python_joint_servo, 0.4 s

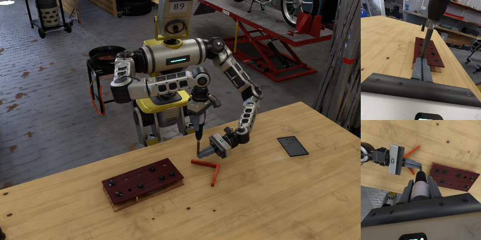R joints 94 23 -81 93 -86 100 40, 447 -62 1037, 0 0 -100, 50 -87 0, 34. L joints 42 28 -64 81 -50 44 -89, 447 -51 880, 0 -98 -20, -100 0 0, 2. Torso joints 416. Base. Camera 1428 -606 1794, -76 36 -55, 42 91 0
right.servo_j([1.644, 0.406, -1.417, 1.616, -1.498, 1.745, 0.697])
right.gripper.move(0.034)
left.servo_j([0.728, 0.485, -1.116, 1.407, -0.865, 0.769, -1.551])
left.gripper.move(0.002)
torso.move(0.416)
base.move(0.000, 0.000, 0.000)

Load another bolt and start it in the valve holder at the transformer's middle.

right.servo_j([1.640, 0.409, -1.419, 1.621, -1.500, 1.740, 0.699])
right.gripper.move(0.000)
left.servo_j([0.723, 0.483, -1.112, 1.404, -0.861, 0.771, -1.558])
left.gripper.move(0.000)
